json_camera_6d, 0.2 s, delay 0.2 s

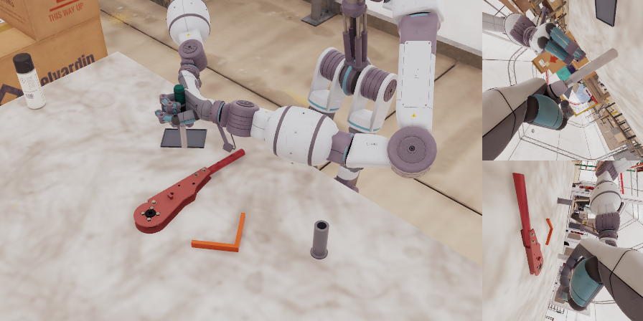R -215 -110 1701, -66 73 -18, 66 45 -60, 0, tips 25 49 133, 27 67 135, 9 56 79. L -242 -137 1547, -96 17 -24, 29 67 -68, 0, tips 47 -77 128, 30 -52 80, 8 -50 80. Base. Camera 1970, -3 -75 -66
{"right": {"position": [-0.215, -0.110, 1.701], "rotation": [0.358, 0.520, 0.775, 0.661, 0.445, -0.604], "gripper": 0.000, "thumb": [0.025, 0.049, 0.133], "index": [0.027, 0.067, 0.135], "middle": [0.009, 0.056, 0.079]}, "left": {"position": [-0.242, -0.137, 1.547], "rotation": [-0.041, 0.724, 0.689, 0.291, 0.668, -0.685], "gripper": 0.000, "thumb": [0.047, -0.077, 0.128], "index": [0.030, -0.052, 0.080], "middle": [0.008, -0.050, 0.080]}, "base": [0.000, 0.000, 0.000]}

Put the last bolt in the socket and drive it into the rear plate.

{"right": {"position": [-0.226, -0.108, 1.678], "rotation": [0.199, 0.573, 0.795, 0.844, 0.311, -0.436], "gripper": 0.000, "thumb": [0.028, 0.067, 0.122], "index": [0.031, 0.050, 0.124], "middle": [0.009, 0.056, 0.079]}, "left": {"position": [-0.285, -0.209, 1.517], "rotation": [-0.028, 0.718, 0.695, 0.288, 0.672, -0.682], "gripper": 0.000, "thumb": [0.046, -0.080, 0.126], "index": [0.031, -0.059, 0.073], "middle": [0.008, -0.050, 0.079]}, "base": [0.000, 0.000, 0.000]}
